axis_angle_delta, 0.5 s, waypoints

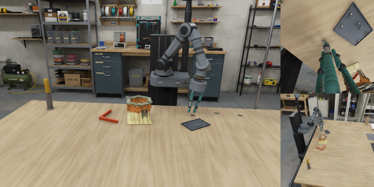R 395 181 43, 2 -16 -99, 94 34 -4, 32. Base. Camera 1678 -31 595, -94 -9 -33, -10 100 0

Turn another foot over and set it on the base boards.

position: -0.1 -0.7 0.1; rotation: 0.08 -0.12 -0.99 52.4
base: 0.0 -0.1 0.0
